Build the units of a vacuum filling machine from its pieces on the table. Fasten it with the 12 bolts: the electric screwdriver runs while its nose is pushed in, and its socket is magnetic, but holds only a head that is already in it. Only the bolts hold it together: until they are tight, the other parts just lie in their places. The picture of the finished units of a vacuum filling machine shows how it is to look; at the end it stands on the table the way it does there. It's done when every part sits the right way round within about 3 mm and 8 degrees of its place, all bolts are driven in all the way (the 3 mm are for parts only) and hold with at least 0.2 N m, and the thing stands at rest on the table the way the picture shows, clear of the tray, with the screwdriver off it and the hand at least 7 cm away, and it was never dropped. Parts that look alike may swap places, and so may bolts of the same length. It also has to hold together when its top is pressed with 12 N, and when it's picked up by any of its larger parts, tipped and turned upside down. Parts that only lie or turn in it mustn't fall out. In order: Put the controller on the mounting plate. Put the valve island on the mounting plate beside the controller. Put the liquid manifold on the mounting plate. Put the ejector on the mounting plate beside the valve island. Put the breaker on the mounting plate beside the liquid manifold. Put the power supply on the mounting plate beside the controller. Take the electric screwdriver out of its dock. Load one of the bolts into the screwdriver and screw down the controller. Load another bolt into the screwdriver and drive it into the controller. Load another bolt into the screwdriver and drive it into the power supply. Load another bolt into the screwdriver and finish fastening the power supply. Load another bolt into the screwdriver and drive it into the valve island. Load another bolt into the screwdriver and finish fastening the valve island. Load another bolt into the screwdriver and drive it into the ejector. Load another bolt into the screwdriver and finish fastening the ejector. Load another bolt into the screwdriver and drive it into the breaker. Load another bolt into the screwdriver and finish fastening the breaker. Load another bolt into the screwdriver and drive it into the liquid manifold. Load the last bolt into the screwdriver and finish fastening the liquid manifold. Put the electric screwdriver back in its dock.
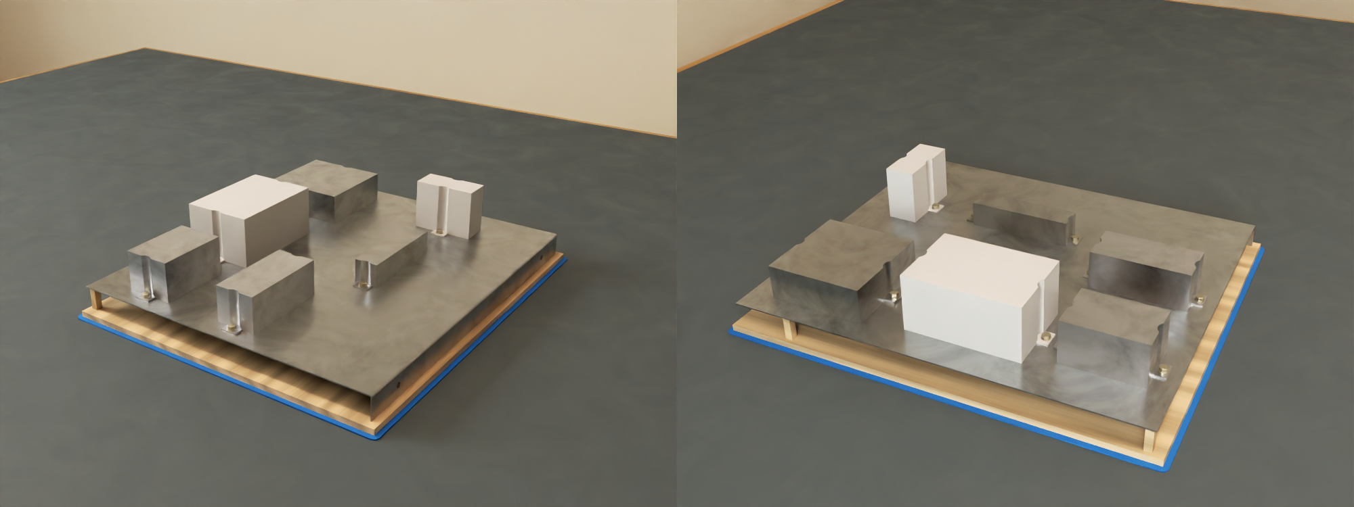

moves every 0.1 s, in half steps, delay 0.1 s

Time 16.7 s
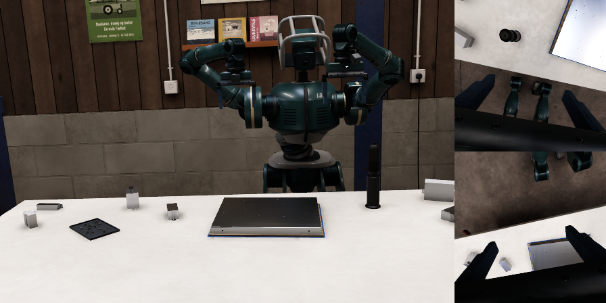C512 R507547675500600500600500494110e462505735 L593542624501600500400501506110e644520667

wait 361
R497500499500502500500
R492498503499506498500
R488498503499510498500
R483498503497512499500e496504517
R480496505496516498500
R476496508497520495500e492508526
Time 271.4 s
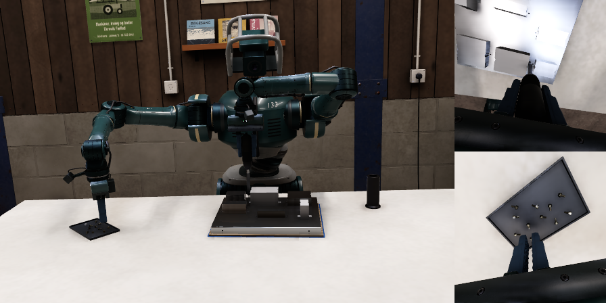C512 R401616583502600500467501594008e397545656 L512579612501600500401501513033e587525609

hold
hold
R501500502
hold
R500500500
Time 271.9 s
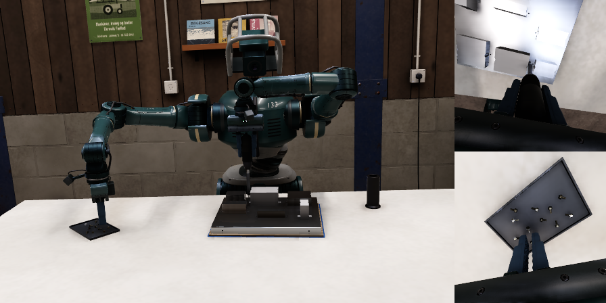C512 R400618583500600499469501595008e397546656 L512579612501600500401501512033e587525609

hold
hold
hold
hold
hold
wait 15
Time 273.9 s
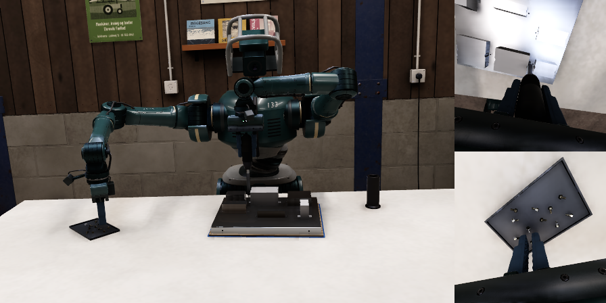C512 R400618583500600499469501595008e397546656 L512579612501600500401501512033e587525609

hold
hold
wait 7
L500502500
L500504500
L502506499
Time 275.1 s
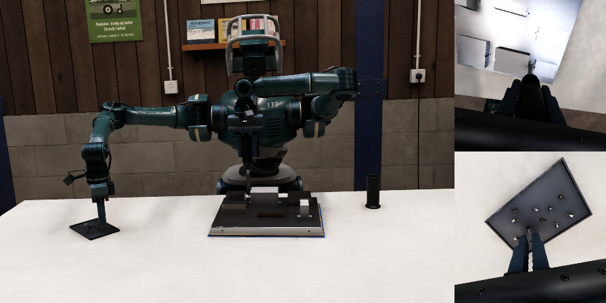C512 R400618583500600499469501595008e397546656 L512579612501600500401501512033e587525609

L503506501
L503508501
L504510502
L503508501
L503506501
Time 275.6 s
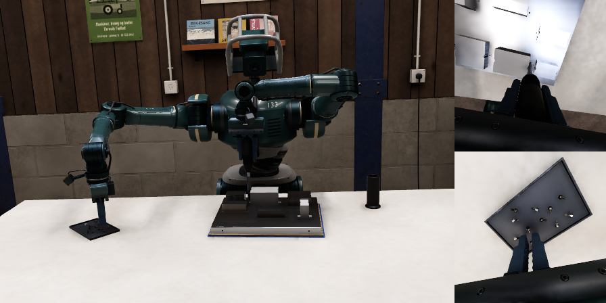C512 R400618583500600499469501595008e397546656 L513581612501600500401501512033e588526608

L500508500
L499508503
L499508503
L500506500
L500506500
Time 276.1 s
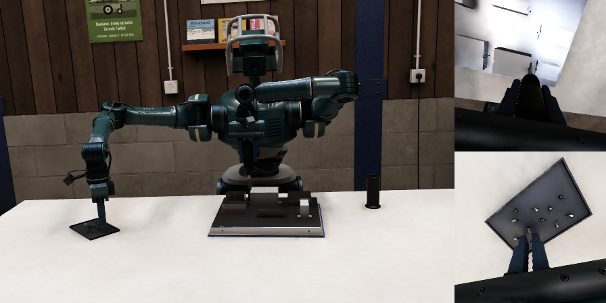C512 R400618583500600499469501595008e397546656 L513584612501600499401501512033e588527608

L500508500
L500510500
L500512500
L502512499
hold
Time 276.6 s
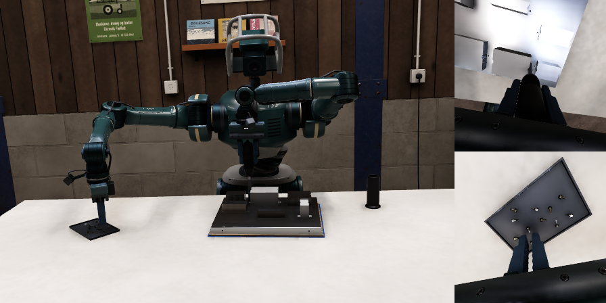C512 R400617583500600499469501595008e397546656 L513585612501600500401501512033e588527608

hold
hold
hold
hold
hold
